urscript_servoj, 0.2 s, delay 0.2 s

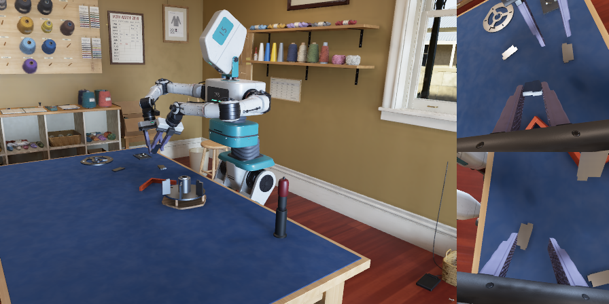R joints 97 59 -108 112 -77 69 -42, 400 -211 104, -8 27 -96, 100 2 -7, 58. L joints 90 30 -95 108 81 -48 -14, 459 -61 168, 20 -57 -79, -97 1 -26, 33. Torso joints 338. Base. Camera 1181 1606 622, -55 -79 -26, -83 56 3
servoj([1.6930, 1.0380, -1.8857, 1.9517, -1.3469, 1.1958, -0.7414]) # right
rq_move(139) # right
servoj([1.5633, 0.5156, -1.6556, 1.8909, 1.4153, -0.8412, -0.2412]) # left
rq_move(190) # left
set_torso([0.338])
set_base([0.000, 0.000, 0.0000])

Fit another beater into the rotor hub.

servoj([1.6665, 0.9258, -2.0043, 2.1158, -1.7038, 1.2275, -0.2302]) # right
servoj([1.6722, 0.6575, -1.6721, 1.9082, 1.5413, -1.0537, -0.7964]) # left
rq_move(254) # left
set_torso([0.337])
set_base([0.000, 0.000, 0.0003])
